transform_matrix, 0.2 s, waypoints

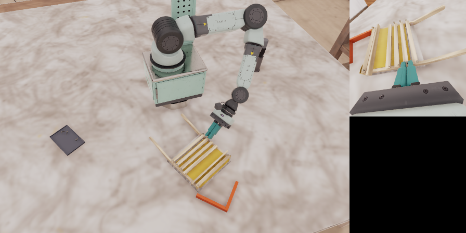R 319 69 43, 33 -71 -62, -90 -43 0, 6. Camera 901 -280 1010, -59 19 -78, 30 95 0
matrix: 0.264 -0.905 0.334 0.319 -0.566 -0.426 -0.706 0.069 0.781 -0.003 -0.624 0.043; gripper: 0.006

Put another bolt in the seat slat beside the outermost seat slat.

matrix: 0.264 -0.905 0.334 0.318 -0.566 -0.426 -0.706 0.069 0.781 -0.003 -0.624 0.043; gripper: 0.011
